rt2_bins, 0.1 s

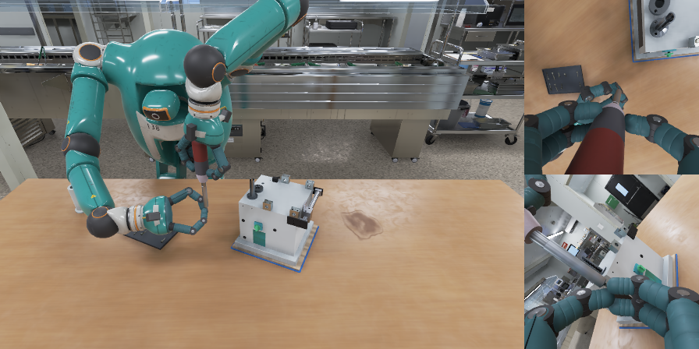R 506 190 154, -22 98 -1, 64 13 -76, 0, tips 0 -6 129, 12 4 130, -12 4 130. L 509 190 262, -8 -13 -99, 55 82 -15, 21, tips 0 19 129, 12 -17 131, -12 -21 130. Base. Camera 1057 323 607, -84 0 -54, 0 100 0

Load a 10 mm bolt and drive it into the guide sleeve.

0 128 128 128 128 128 128 255 128 128 128 128 128 128 128 128 128 128 128 129 128 128 128 243 128 128 128 128 128 128 128 128 128 128 128 128
